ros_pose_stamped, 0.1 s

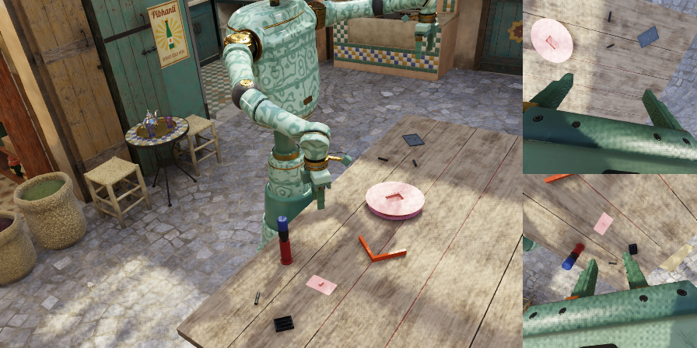R 524 -508 392, 0 0 -100, 77 -64 0, 41. L 454 399 549, 0 0 -100, 0 100 0, 110. Base. Camera 1132 -1371 1173, -58 61 -54, 77 63 -11
right_pose: {position: {x: 0.5237, y: -0.5077, z: 0.3924}, orientation: {x: 0.905, y: 0.426, z: -0.002, w: 0.001}}
right_gripper: {position: 0.0405}
left_pose: {position: {x: 0.4535, y: 0.3988, z: 0.5495}, orientation: {x: -0.001, y: 1.000, z: 0.001, w: 0.000}}
left_gripper: {position: 0.1100}
base: {forward: 0.0000, left: 0.0000, turn_left: 0.000}

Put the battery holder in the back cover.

right_pose: {position: {x: 0.5240, y: -0.5072, z: 0.3923}, orientation: {x: 0.905, y: 0.426, z: -0.002, w: 0.001}}
left_pose: {position: {x: 0.4537, y: 0.3992, z: 0.5493}, orientation: {x: -0.001, y: 1.000, z: 0.000, w: 0.000}}
base: {forward: -0.0043, left: -0.0303, turn_left: -0.001}
